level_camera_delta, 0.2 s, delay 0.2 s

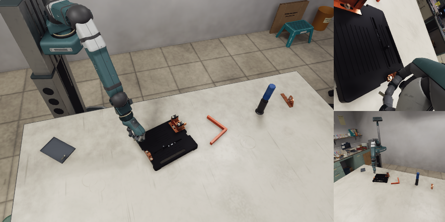R -150 982 641, -21 97 -13, 84 11 -54, 0, tips 18 38 106, 20 52 108, 7 45 63. Base. Camera 1047, 0 76 65, 100 0 0

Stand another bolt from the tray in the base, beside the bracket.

R499499500500500500500t502508497i501490492m500500500 B515500500
